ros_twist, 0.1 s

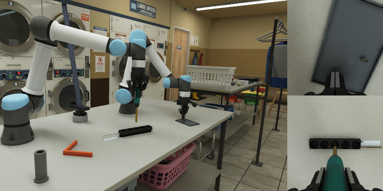R 440 69 1002, -1 0 -100, -31 -95 0, 32. L 508 527 793, 1 0 -100, 0 -100 0, 0. Camera 1199 -854 1196, -60 78 -17, 79 62 4

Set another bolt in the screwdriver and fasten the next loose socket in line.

right_twist: {linear: {x: 0.000, y: 0.000, z: 0.000}, angular: {x: 0.00, y: 0.00, z: 0.00}}
right_gripper: {position: 0.022}
left_twist: {linear: {x: 0.017, y: 0.000, z: 0.010}, angular: {x: 0.00, y: 0.00, z: 0.00}}
left_gripper: {position: 0.011}
